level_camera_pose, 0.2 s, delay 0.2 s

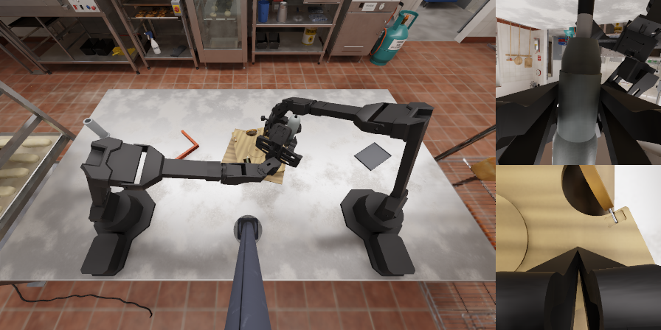R 81 603 513, -34 94 7, 21 0 98, 0. L 145 443 371, 56 18 81, -82 1 57, 29. Head 0 60. Camera 1412, 0 87 50, 100 0 0
R520651378466594507521500598000 L536611343556518581418501557029 E500500

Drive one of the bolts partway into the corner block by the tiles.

L536611343556518581418501557019
